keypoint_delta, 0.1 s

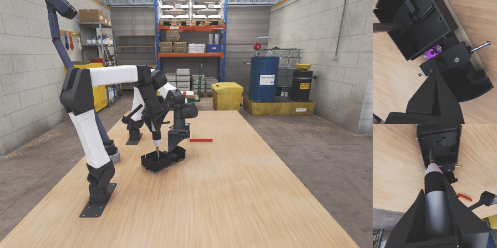R -137 311 920, 26 92 31, -77 0 64, 36. L -82 435 1007, -2 90 -43, 5 43 90, 0. Camera 498, 0 30 96, 100 1 0

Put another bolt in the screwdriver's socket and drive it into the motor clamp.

R503499502489502505505502492 L500500500
